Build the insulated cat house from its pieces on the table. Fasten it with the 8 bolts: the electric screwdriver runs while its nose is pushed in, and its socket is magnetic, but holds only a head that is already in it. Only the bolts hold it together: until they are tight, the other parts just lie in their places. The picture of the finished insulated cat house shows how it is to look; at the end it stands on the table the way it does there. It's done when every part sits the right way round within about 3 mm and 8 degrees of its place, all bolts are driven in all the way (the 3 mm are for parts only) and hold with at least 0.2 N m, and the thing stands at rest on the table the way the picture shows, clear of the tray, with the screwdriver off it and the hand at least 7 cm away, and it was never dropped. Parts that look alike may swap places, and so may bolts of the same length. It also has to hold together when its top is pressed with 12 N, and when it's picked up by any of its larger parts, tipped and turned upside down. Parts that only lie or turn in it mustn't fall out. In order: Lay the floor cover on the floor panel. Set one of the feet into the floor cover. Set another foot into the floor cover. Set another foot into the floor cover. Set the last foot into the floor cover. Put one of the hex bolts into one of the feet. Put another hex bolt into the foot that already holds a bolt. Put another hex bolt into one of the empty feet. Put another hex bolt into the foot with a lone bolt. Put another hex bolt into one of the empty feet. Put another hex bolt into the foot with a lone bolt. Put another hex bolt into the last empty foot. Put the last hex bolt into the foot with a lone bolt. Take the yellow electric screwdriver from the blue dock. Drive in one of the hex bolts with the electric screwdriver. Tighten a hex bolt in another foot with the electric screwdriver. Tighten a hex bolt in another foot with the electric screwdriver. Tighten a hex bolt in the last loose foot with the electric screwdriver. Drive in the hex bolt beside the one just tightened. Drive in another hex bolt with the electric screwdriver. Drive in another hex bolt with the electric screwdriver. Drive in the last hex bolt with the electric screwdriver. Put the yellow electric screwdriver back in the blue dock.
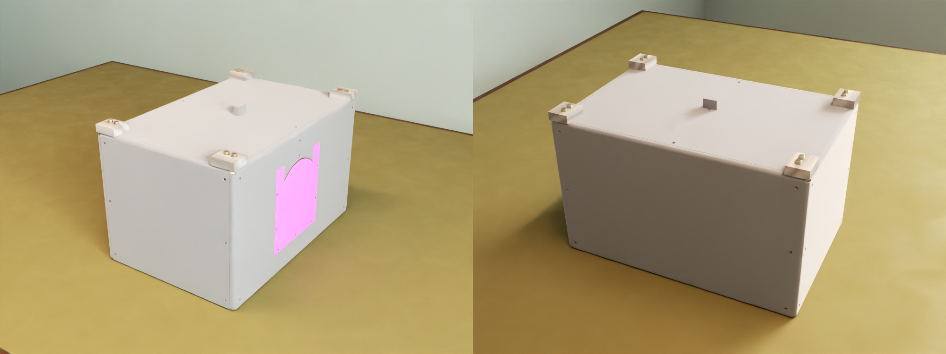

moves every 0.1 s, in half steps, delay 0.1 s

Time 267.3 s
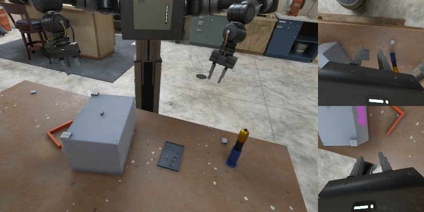C536 R398604451520597488402520498043e340528500 L562604440478597492583514445039e622523486

R507500495 L508500506500498500500 B502499421
R509500495500498500500 L509500505 B502499424
R509498492 L512500505500498500500 B502499427
R509498492500496500500 L513498506500498500500 B501499430
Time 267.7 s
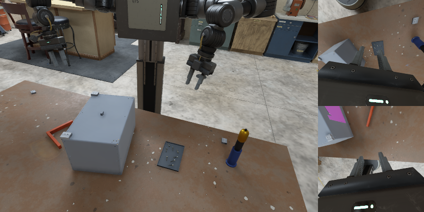C536 R376604472517597484404520519043e330527533 L534604425477597497569514429039e602523457

R509500489 L515500507500496500500 B501499435
R510500488500496500500 L518500507499496502500 B501499439
R510500485 L519500505500496500500 B501499443
R511500483502496501500 L520500504500496500500 B501499448
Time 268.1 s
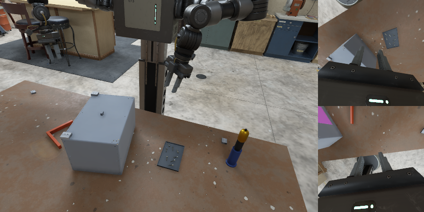C536 R362604491514597481408520534043e327527558 L511604419477597500556514419039e584523438

R513498482502496501500 L522500502500496500500 B501499452
R512498479500494500500 L524500502500496500500 B501499458
R512500476 L526500503500494500500 B500499464
R512500476500494500500 L529500503500494500500 B500499470
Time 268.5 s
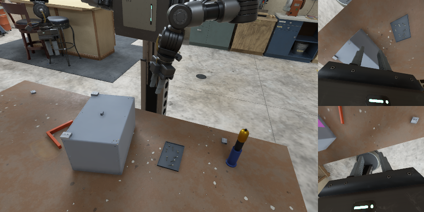C536 R356604503513597480412520543043e328525573 L497604417477597502548514414039e572524428

R512498476500494500500 L530500502500494500500 B500499476
R513498475500494500500 L530500502500494500500 B500499482
R513500472500494500500e504488470 L530500502500494500500 B500499488
R513500472499494502500 L530500502500494500500e528498513
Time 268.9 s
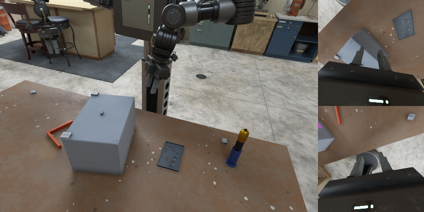C536 R355604505512597480413520544043e329524575 L495604417477597502547513413039e570525426

R510498475499496502500 L528500500500494500500
R511498478500496500500 L524498502
R507500485 L516500503500498500500
R502500491500498500500 L507500501
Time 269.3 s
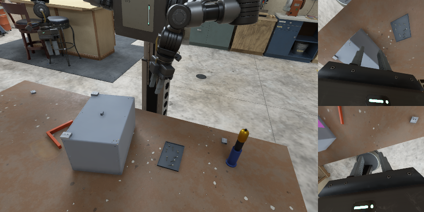C536 R357604500512597481411520542043e330522570 L500604417477597502550513414039e574525427

hold
hold
hold
hold
